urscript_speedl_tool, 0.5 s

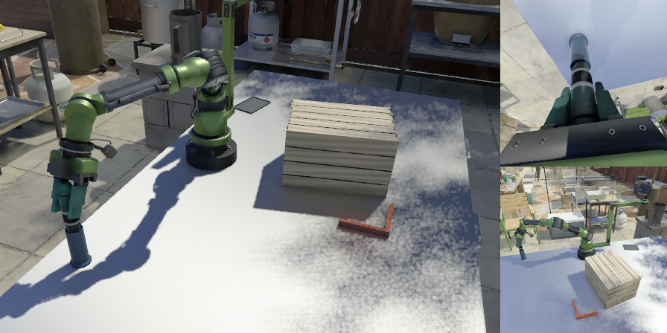R -379 588 778, -19 91 -36, 89 0 -46, 39. Camera 745, 2 51 86, 100 -3 0

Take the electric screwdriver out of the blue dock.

speedl(in_tool([-0.006, 0.003, -0.015, 0.00, 0.00, 0.00]), a=5)
rq_move(255)
